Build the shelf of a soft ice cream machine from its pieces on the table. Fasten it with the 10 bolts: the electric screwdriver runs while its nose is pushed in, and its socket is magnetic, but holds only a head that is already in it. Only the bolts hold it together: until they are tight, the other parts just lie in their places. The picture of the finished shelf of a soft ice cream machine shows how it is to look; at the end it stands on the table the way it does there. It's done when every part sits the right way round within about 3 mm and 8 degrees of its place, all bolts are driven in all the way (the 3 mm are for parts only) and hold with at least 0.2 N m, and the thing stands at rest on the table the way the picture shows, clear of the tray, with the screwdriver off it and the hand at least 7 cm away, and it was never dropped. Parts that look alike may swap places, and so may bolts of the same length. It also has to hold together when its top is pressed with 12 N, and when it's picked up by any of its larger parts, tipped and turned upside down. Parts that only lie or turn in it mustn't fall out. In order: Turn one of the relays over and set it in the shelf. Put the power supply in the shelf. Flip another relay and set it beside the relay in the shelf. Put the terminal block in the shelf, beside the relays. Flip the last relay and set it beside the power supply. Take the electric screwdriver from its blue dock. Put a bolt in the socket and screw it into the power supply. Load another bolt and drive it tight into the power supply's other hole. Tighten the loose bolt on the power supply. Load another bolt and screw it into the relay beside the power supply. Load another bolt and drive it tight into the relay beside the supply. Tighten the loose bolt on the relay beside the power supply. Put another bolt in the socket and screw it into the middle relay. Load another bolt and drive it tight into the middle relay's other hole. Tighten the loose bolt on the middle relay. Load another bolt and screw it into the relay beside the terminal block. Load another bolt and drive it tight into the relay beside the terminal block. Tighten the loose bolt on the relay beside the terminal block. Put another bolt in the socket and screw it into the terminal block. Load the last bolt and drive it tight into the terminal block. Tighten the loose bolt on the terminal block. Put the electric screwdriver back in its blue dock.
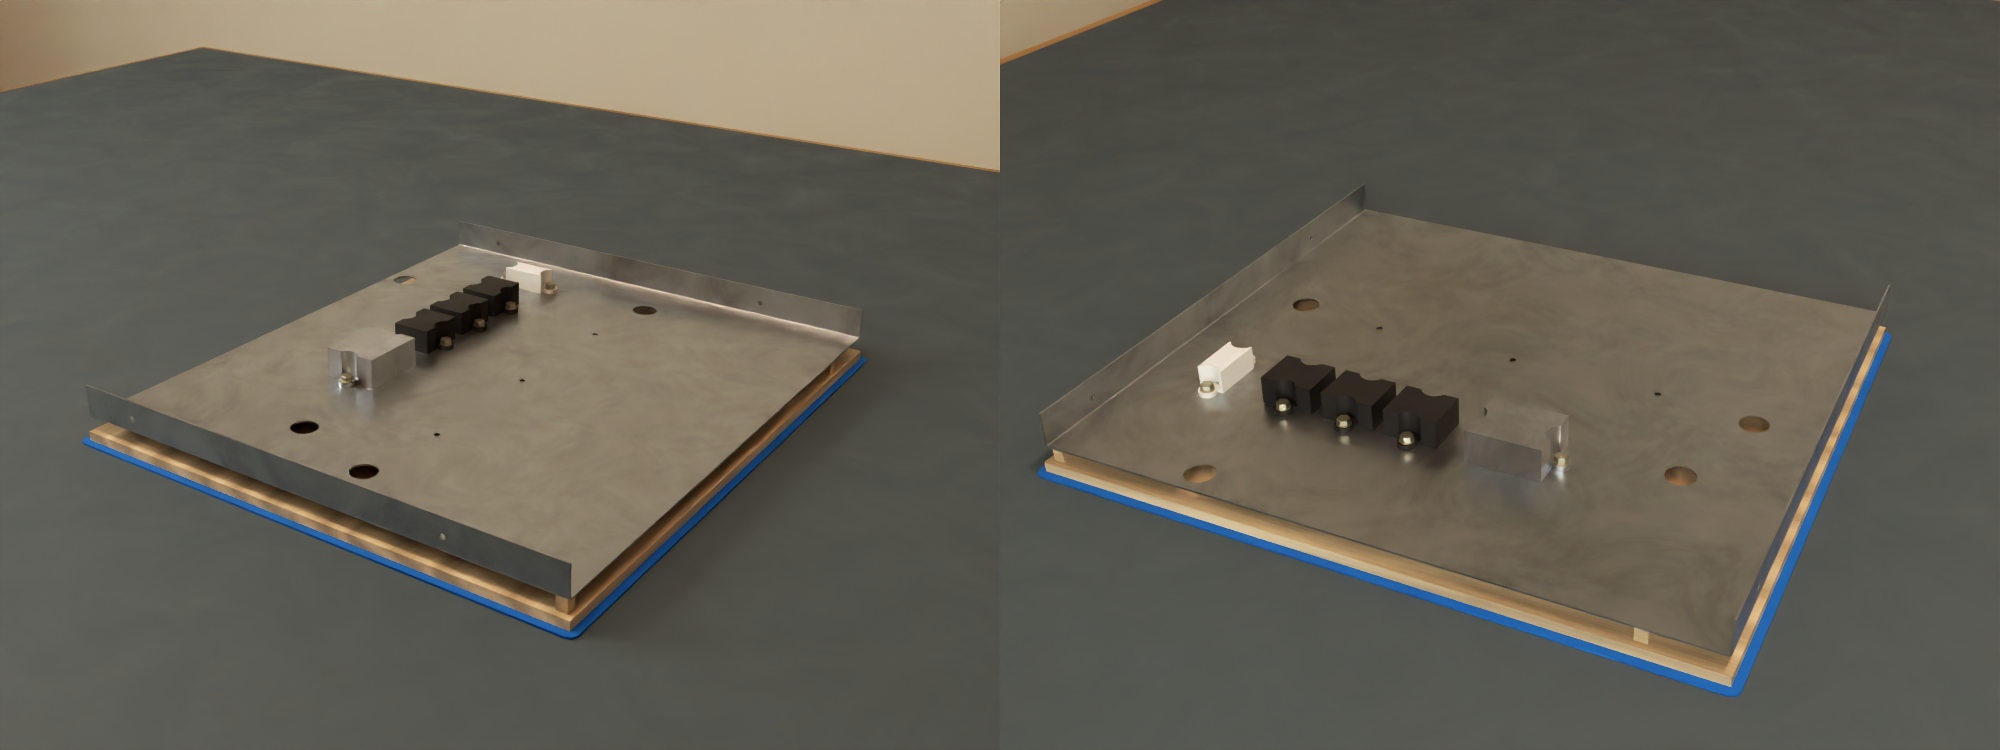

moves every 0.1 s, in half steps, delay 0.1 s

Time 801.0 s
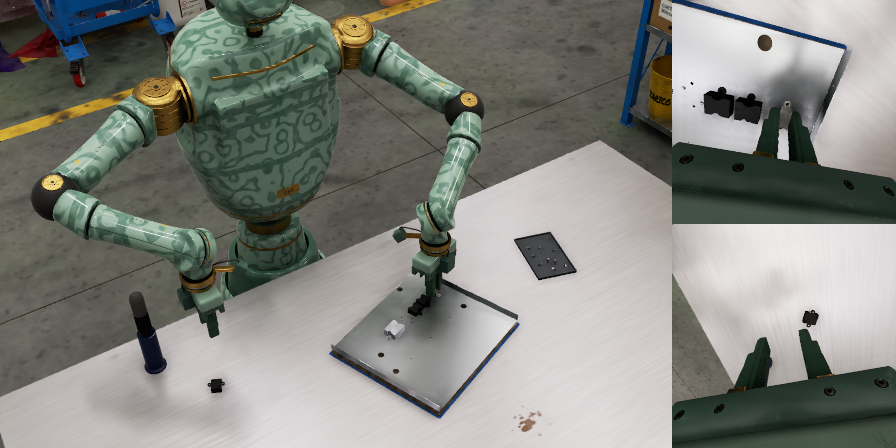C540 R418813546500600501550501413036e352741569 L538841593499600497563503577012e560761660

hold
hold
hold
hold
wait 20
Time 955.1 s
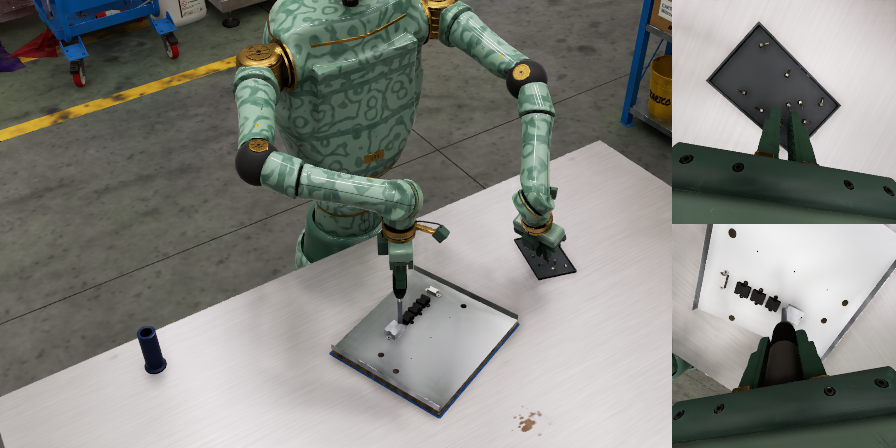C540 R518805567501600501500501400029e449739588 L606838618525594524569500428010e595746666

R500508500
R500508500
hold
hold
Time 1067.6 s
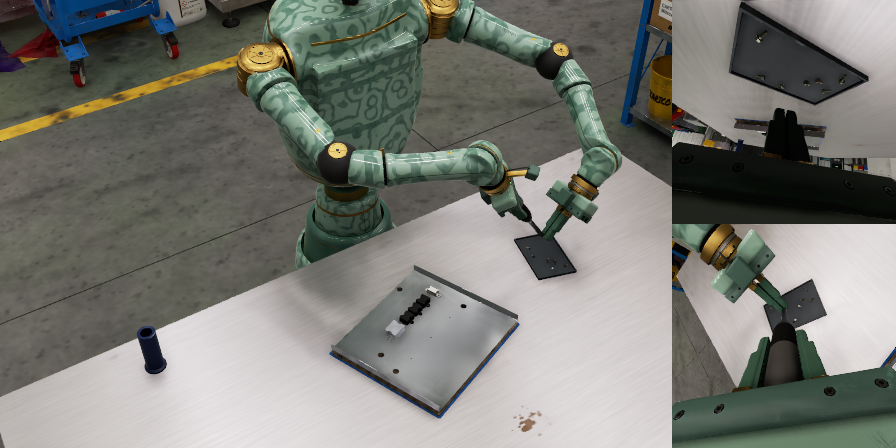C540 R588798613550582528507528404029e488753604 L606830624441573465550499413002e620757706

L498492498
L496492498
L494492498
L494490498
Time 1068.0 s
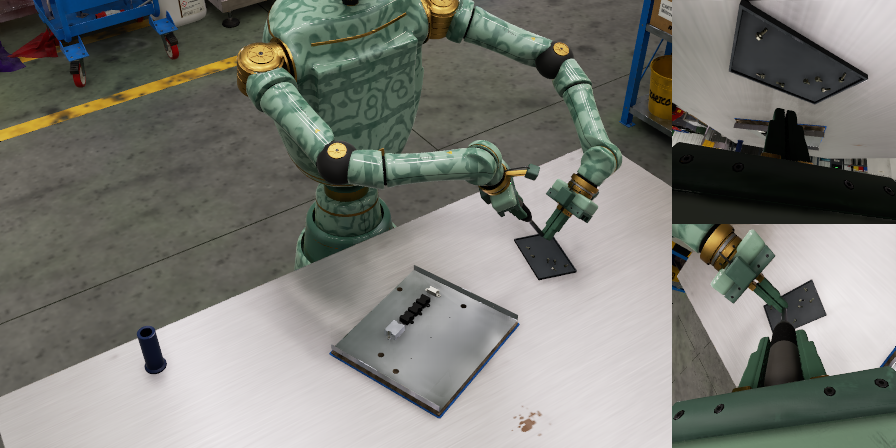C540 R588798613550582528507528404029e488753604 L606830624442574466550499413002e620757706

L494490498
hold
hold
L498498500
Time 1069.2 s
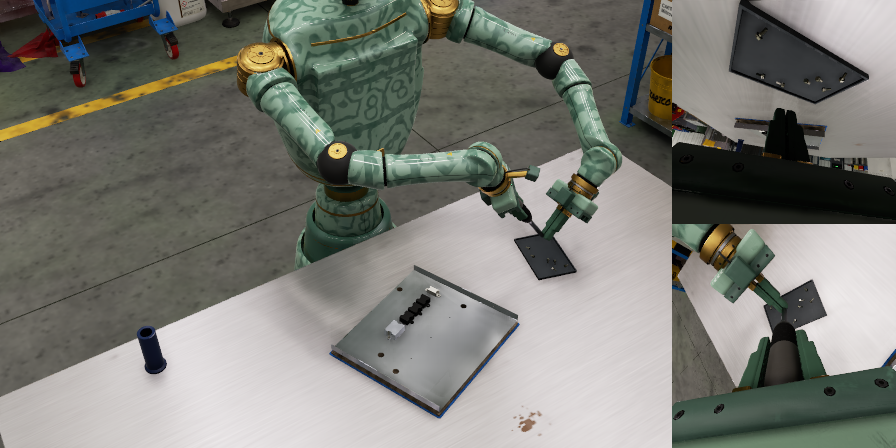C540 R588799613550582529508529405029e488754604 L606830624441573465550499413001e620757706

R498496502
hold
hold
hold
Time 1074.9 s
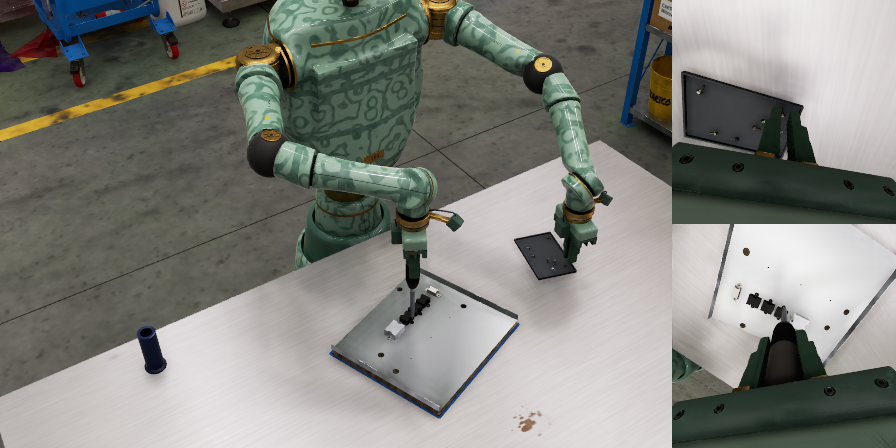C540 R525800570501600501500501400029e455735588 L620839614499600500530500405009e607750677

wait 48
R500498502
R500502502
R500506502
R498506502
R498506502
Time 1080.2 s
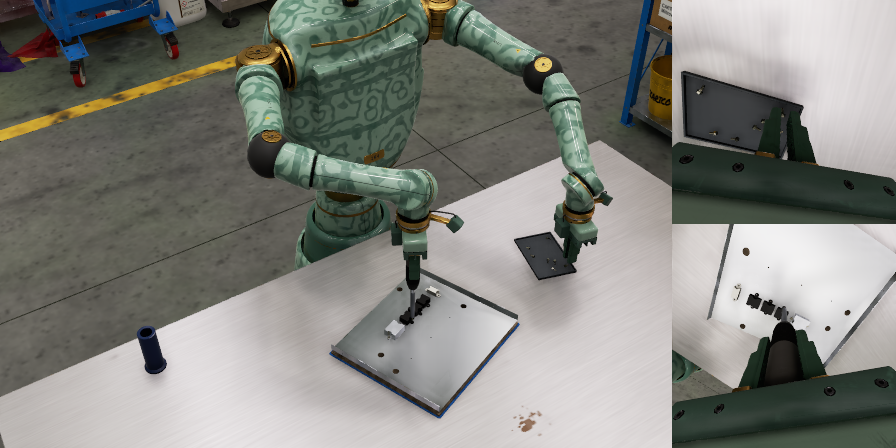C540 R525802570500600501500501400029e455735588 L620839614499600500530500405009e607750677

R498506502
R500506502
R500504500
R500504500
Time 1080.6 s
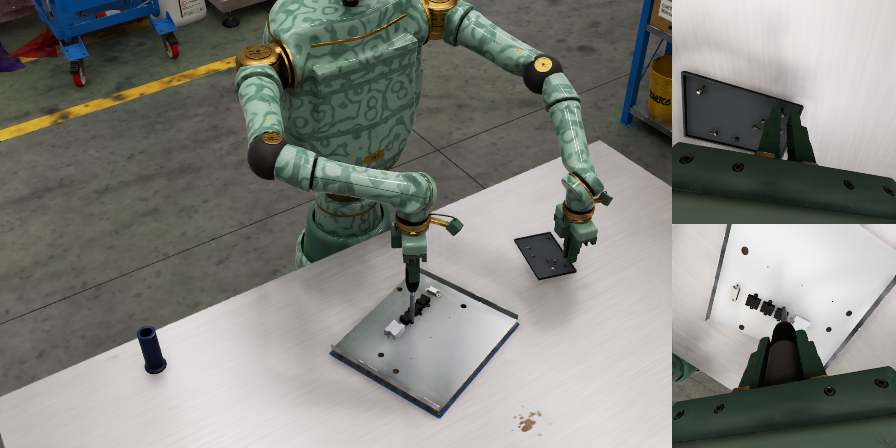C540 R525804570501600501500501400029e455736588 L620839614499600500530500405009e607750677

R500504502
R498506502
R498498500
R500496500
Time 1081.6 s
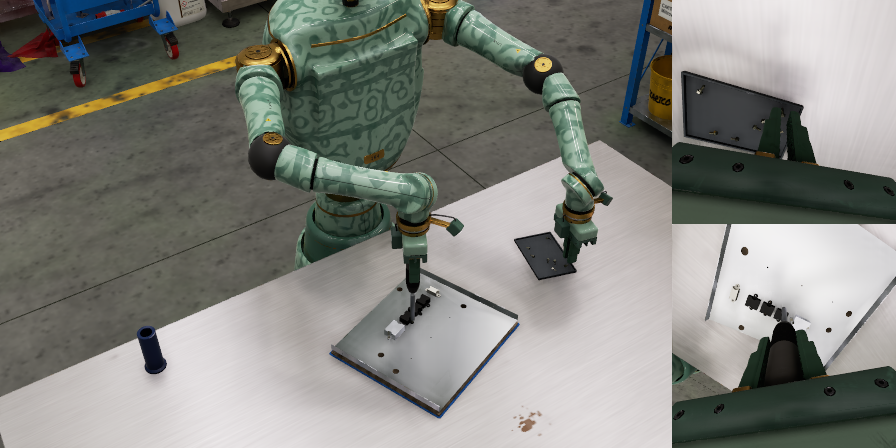C540 R525804570500600501500501400029e456736588 L620839614499600500530500405009e607750677

hold
hold
hold
hold
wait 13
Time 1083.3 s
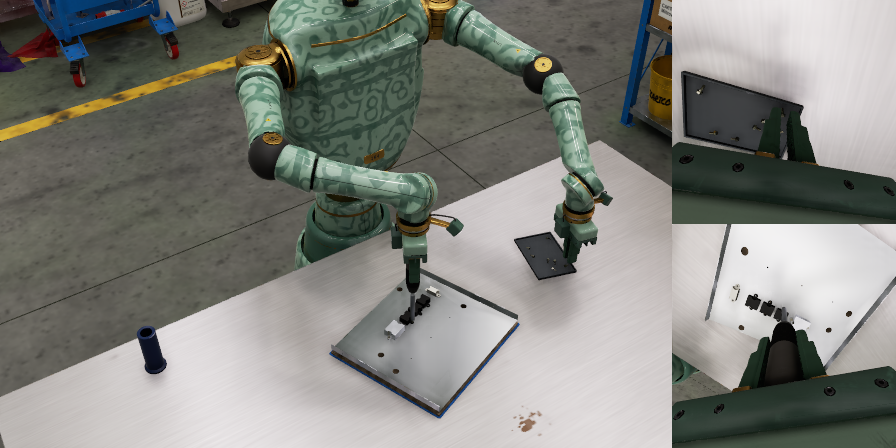C540 R525804570500600501500501400029e456736588 L620839614499600500530500405009e607750677

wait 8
R498496502
hold
R498496502
R498498502
R498500502
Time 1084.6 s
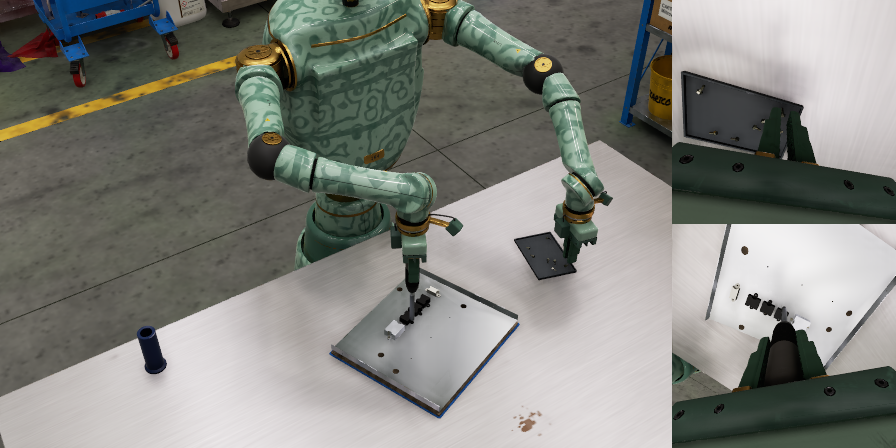C540 R524804570501600501500501400029e455736588 L620839614499600500530500405009e607750677

R498502502
R500504502
R500506502
R500498500
R498496500
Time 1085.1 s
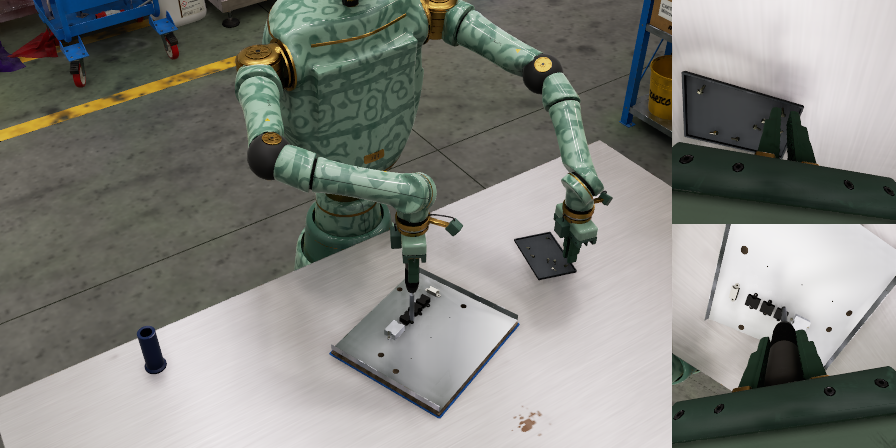C540 R524804570501600500500500400029e455737588 L620839614499600500530500405009e607750677

hold
hold
hold
R500498502
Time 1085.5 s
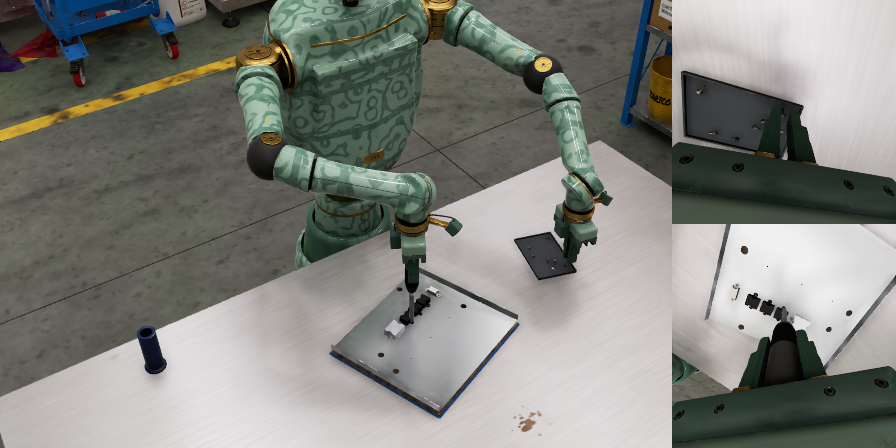C540 R524804570501600501500501400029e455736588 L620839614499600500530500404009e607750677

hold
hold
hold
hold
hold
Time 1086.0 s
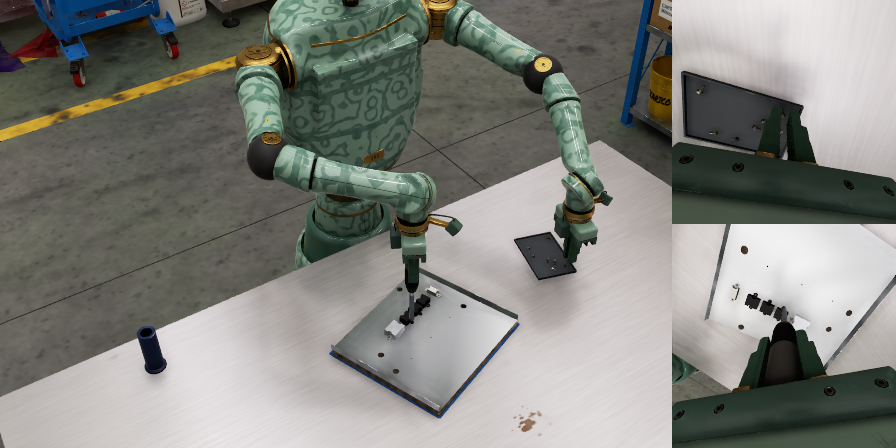C540 R524804570501600500500500400029e455736588 L620839614499600500530500405009e607750677

hold
hold
hold
hold
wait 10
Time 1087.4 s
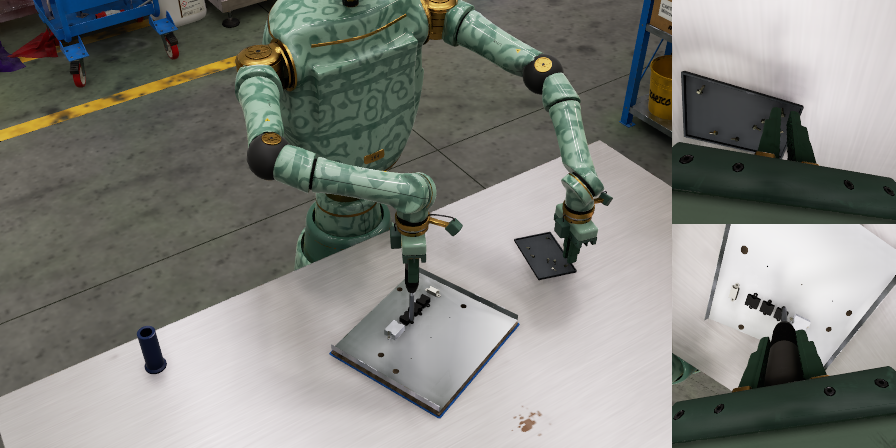C540 R524804570501600500500500400029e455736588 L620839614499600500530500405009e607750677

hold
hold
hold
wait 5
R500496502
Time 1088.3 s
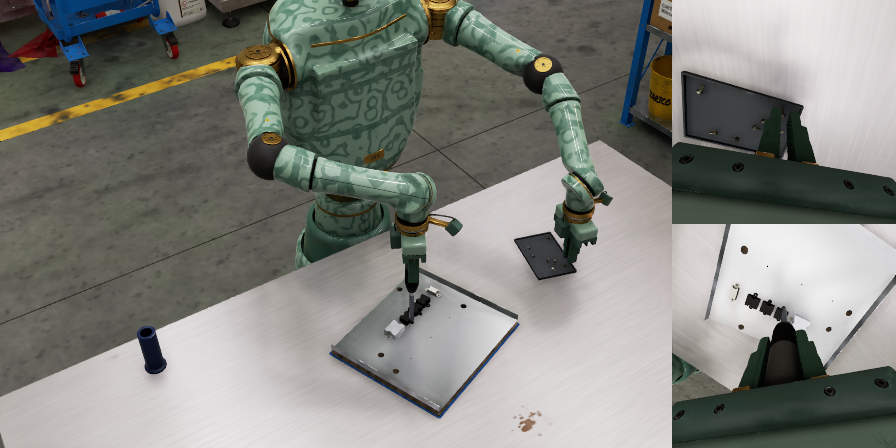C540 R524804570501600500500500400029e455736588 L620839614499600500530500405009e607750677

hold
R500498502
R500500502
R500502502
R498504502
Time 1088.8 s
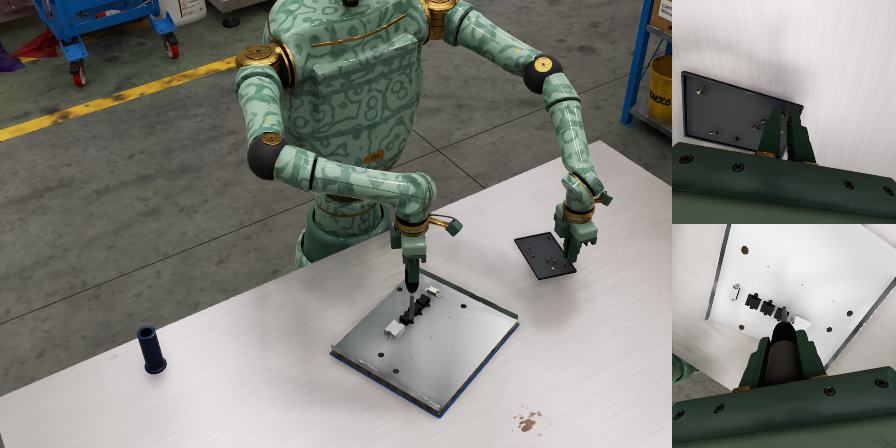C540 R524804570501600501500501400029e455737588 L620839614499600500530500405009e607750677

R498504502
R500502502
R500500502500500502500
hold
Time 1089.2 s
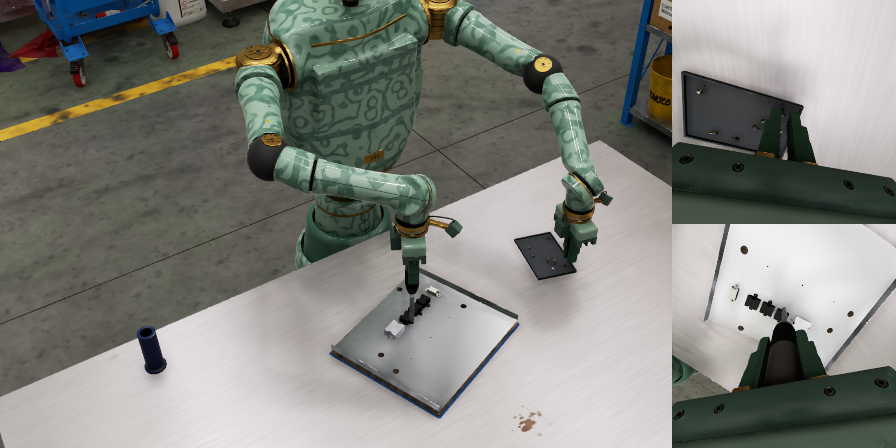C540 R524805571501600500500500400029e455737588 L620839614499600500530500405009e607750677

hold
hold
hold
hold
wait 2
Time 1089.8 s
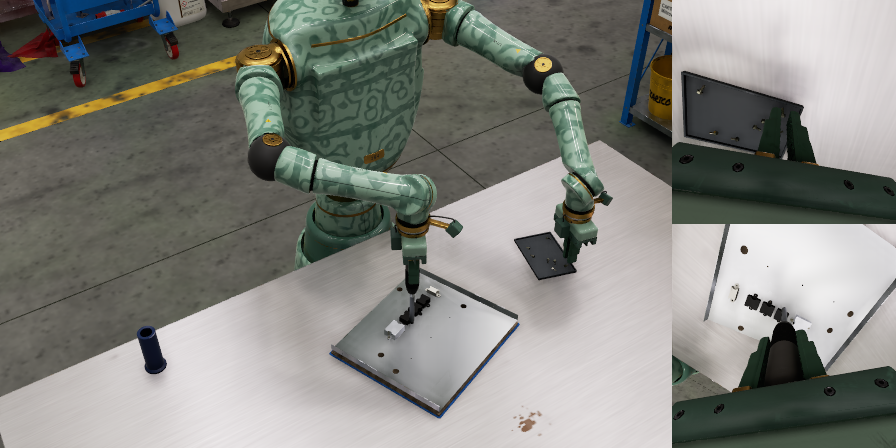C540 R524805571500600500500500400029e455737588 L620839614499600500530500405009e607750677

hold
hold
hold
hold
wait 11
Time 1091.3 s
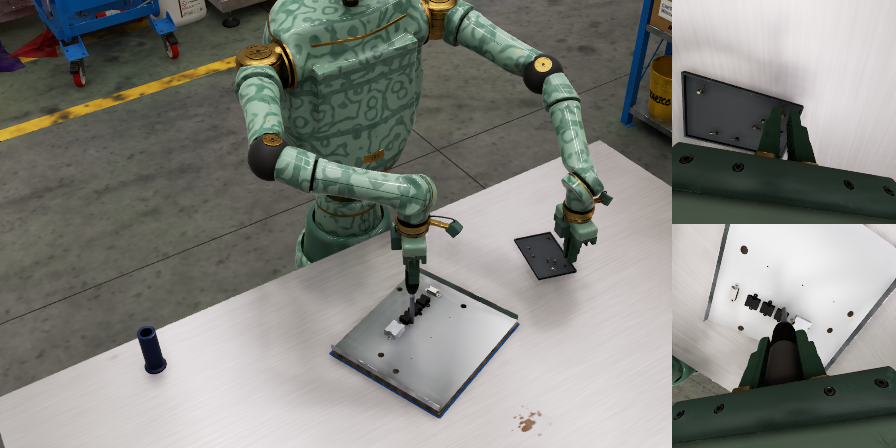C540 R524805571500600500500500400029e455737588 L620839614499600500530500405009e607750677

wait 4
R498502502
R498504500
R496508500
R498508500
R498508502
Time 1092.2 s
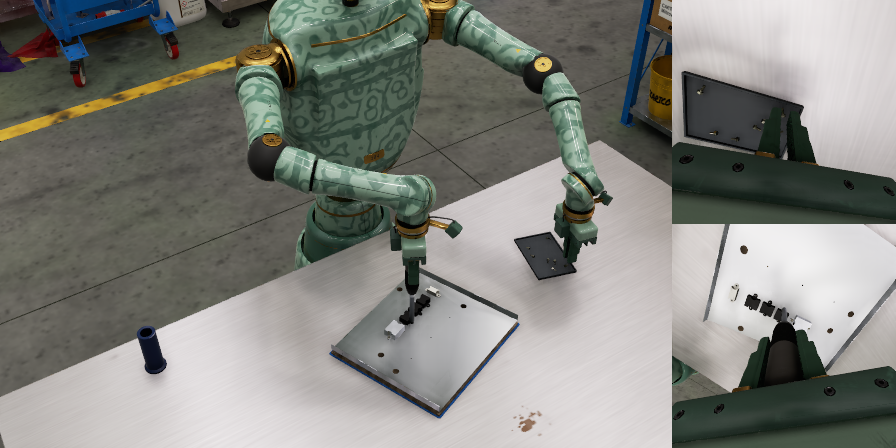C540 R524805571501600500500500400029e455737588 L620839615499600500530500405009e607750677

hold
hold
hold
hold
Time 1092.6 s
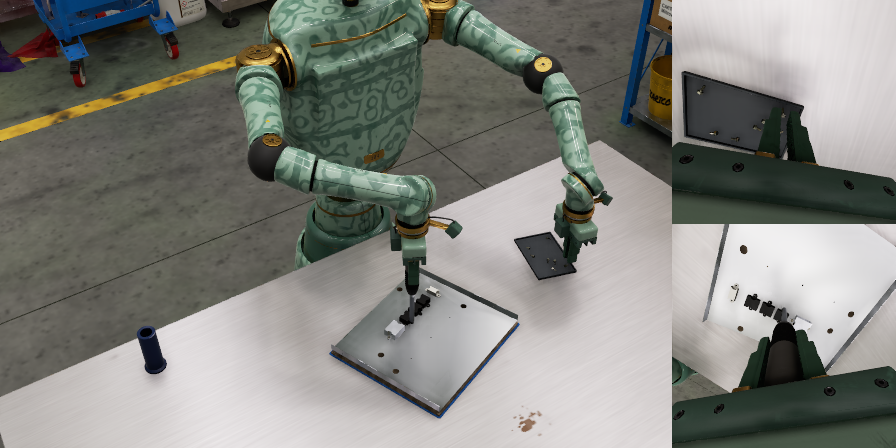C540 R524806571501600500500500400029e455738588 L620839615499600500530500405009e607750677

R498506500
hold
hold
L498502500500498500500
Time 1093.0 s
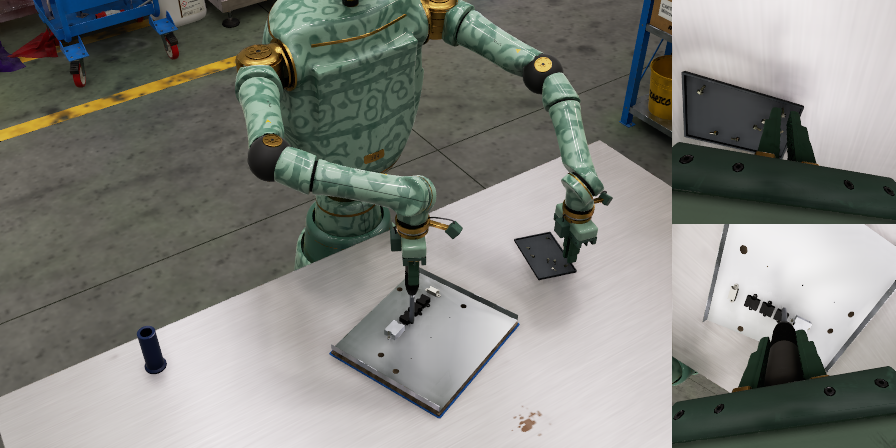C540 R524806571501600500500500400029e455738588 L620839615499600500530500405009e607750677

L494508500500496500500
L490514497500494498500
L490516497500492498500
L492516497
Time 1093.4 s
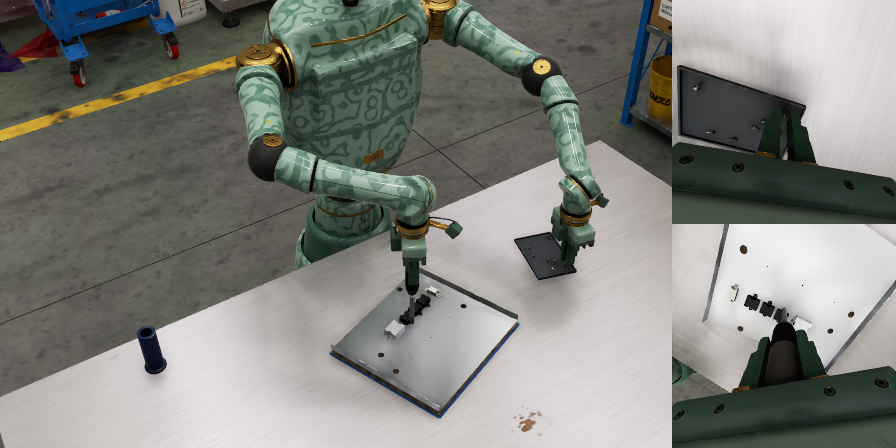C540 R524806571501600500500500400029e455738588 L618841614500600500533500406009e606751677

L496512500500498500500
L498510500
L500508500
L500506500
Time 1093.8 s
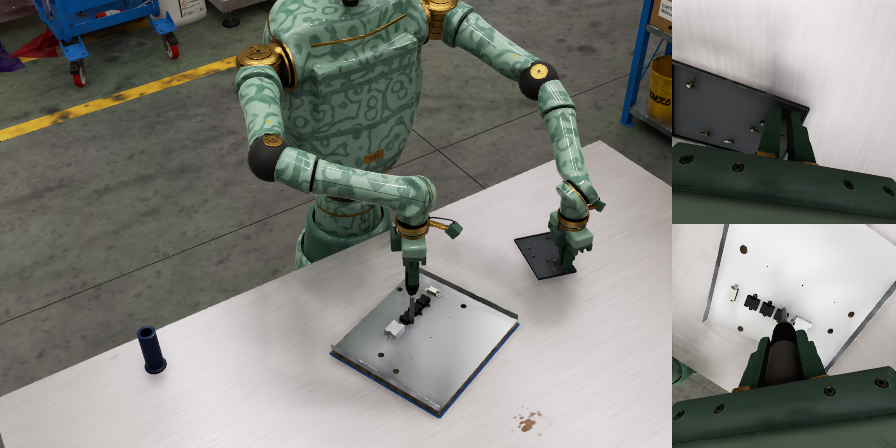C540 R524806571501600500500500400029e455738588 L618844614500600500535500406009e605753676

hold
hold
L500500500500500500503
L500500500500500500503
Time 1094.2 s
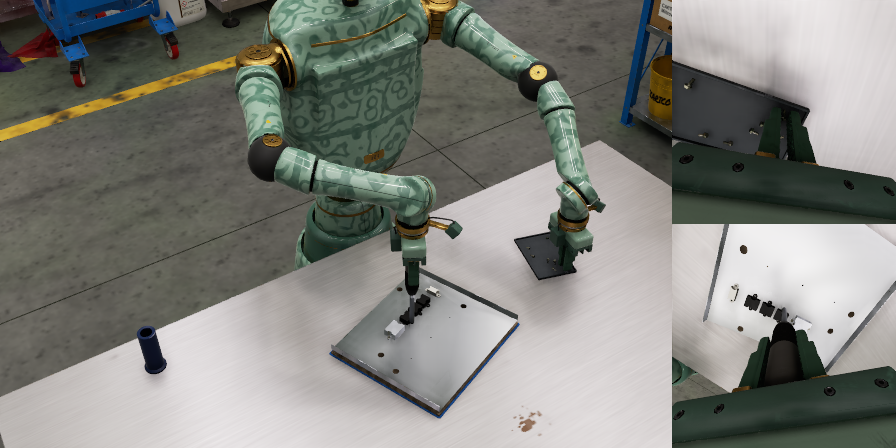C540 R524806571501600500500500400029e455738588 L618844614500600500535500406009e604754676

L500500500500500500497
hold
L498500500500500500497
hold
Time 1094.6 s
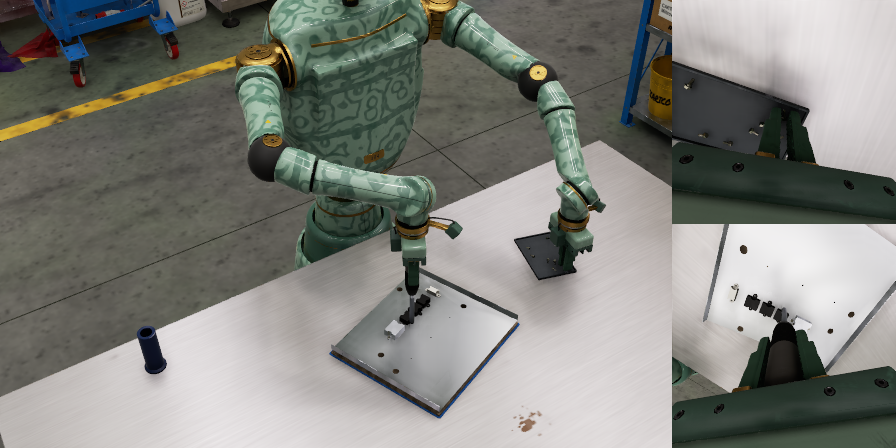C540 R524806571501600500500500400029e455738588 L618844614500600500535500406007e604754676

hold
hold
hold
hold
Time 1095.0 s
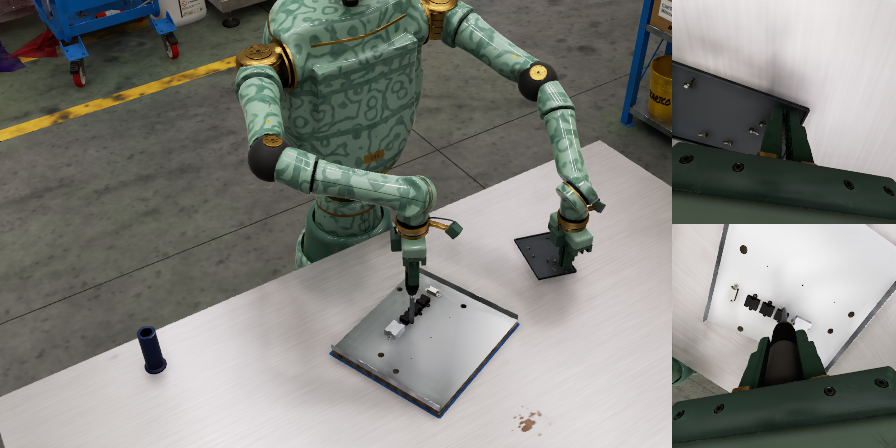C540 R524806571501600500500500400029e455738588 L618844614500600500535500406006e604754676

hold
hold
hold
hold
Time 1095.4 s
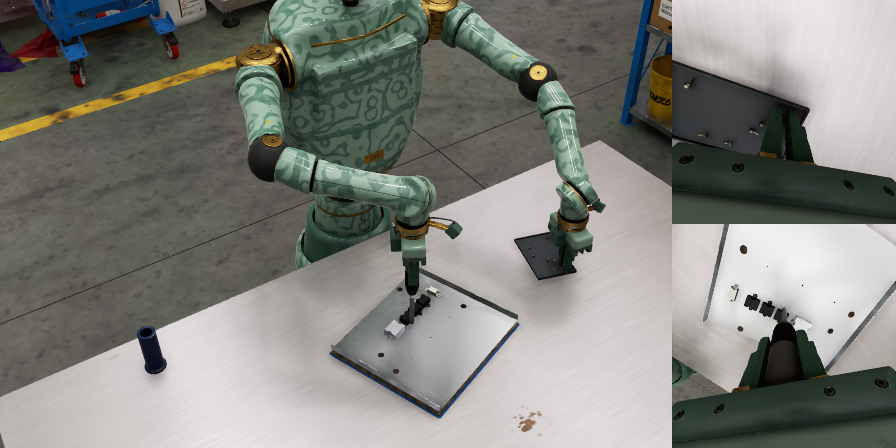C540 R524806571501600500500500400029e455738588 L618844614500600500535500406006e604754676

L500492502
L498484506
L489484519
L476490534
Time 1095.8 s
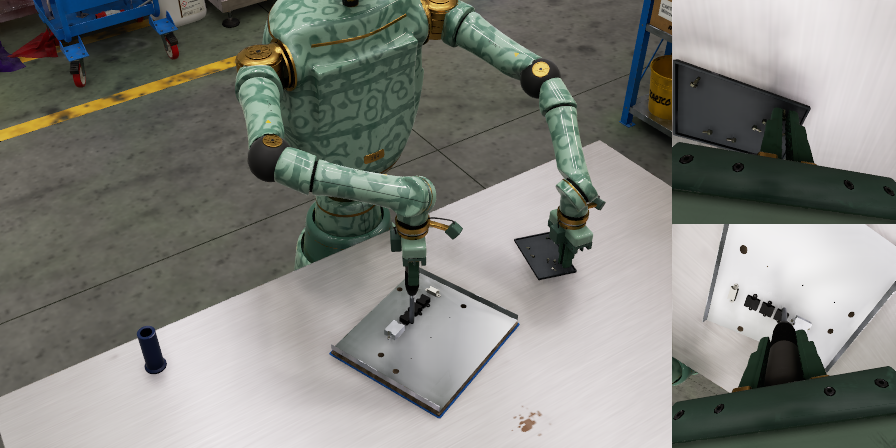C540 R524806571501600500500500400029e455738588 L617842615500600500535500406006e606752677

L471496544
L469500544
L473506538
L480510529
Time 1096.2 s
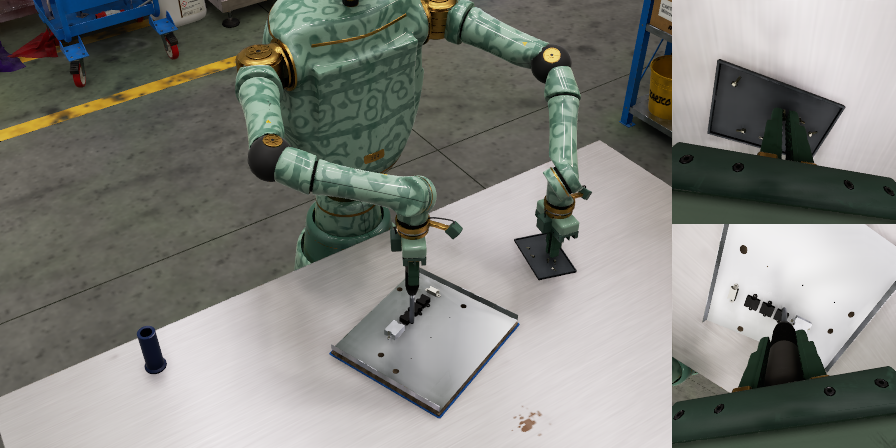C540 R524806571501600500500500400029e455738588 L611842624500600500535499406006e613748684

L489512515
L496512506500500500504
L500508500
L500502500
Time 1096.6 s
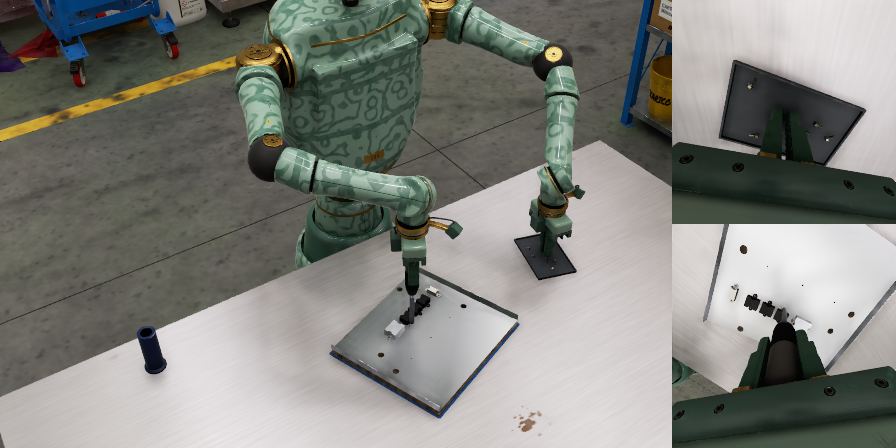C540 R524806571501600500500500400029e455738588 L609844627500600499535499406010e614748687

hold
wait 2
L500500500
L500492500
L500482502500494500500
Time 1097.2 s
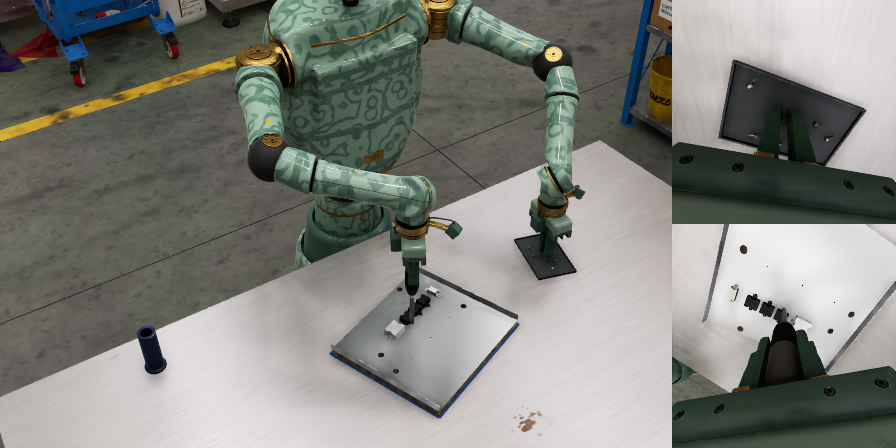C540 R524806571501600500500500400029e455738588 L609844627500600500535500406010e614748687

L508478507500478500500
L513482511500464500500
L513488509500466500500
L510492505500476500500
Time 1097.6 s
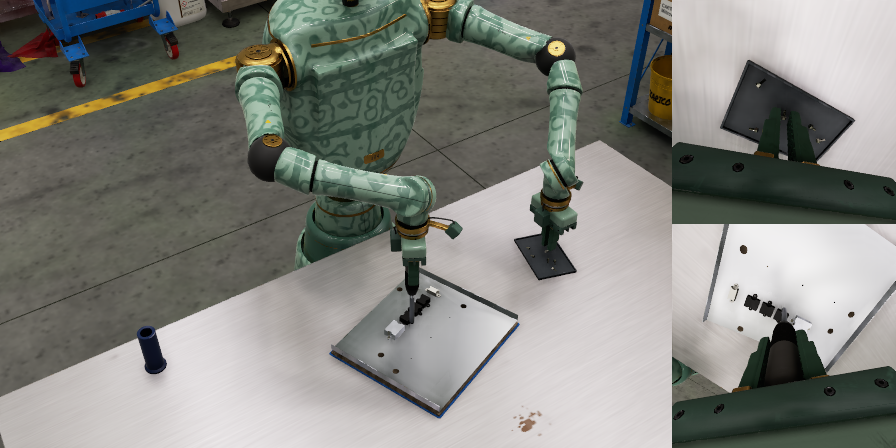C540 R524806571501600500500500400029e455738588 L611840629500600500552499414010e616746689

L504496502500488500500
hold
hold
hold
hold
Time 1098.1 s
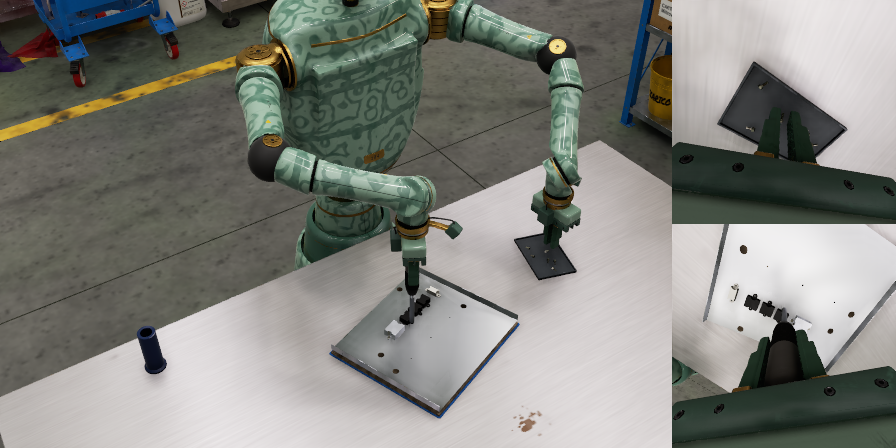C540 R524806571501600500500500400029e455738588 L612840629500600500558500419010e617745690

hold
hold
hold
hold
hold
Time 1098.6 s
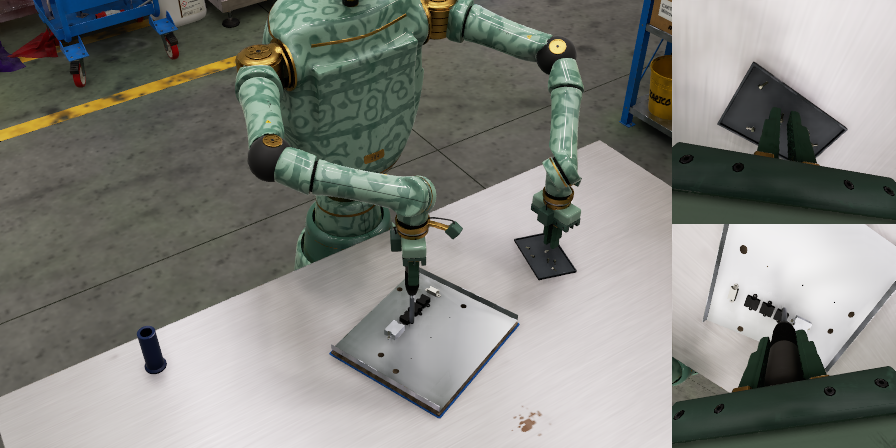C540 R524806571501600500500500400029e455738588 L612840629500600500558500419010e617745690

hold
hold
hold
hold
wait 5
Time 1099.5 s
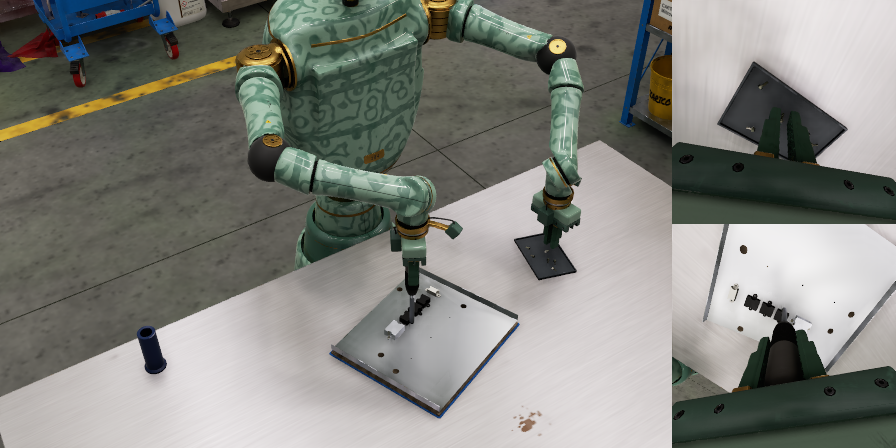C540 R524806571501600500500500400029e455738588 L612840629500600500558500419010e617745690

hold
hold
hold
hold
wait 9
